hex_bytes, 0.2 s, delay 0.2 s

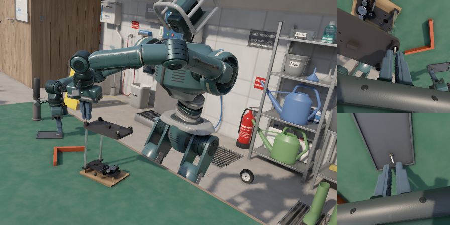R -456 555 1288, 13 99 4, -31 0 95, 10. L -252 359 985, 6 97 24, -98 0 22, 6. Base. Camera 1348, 4 30 95, 99 -13 0

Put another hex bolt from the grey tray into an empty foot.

800800800800800800E878007F4801800800800FFE800800800
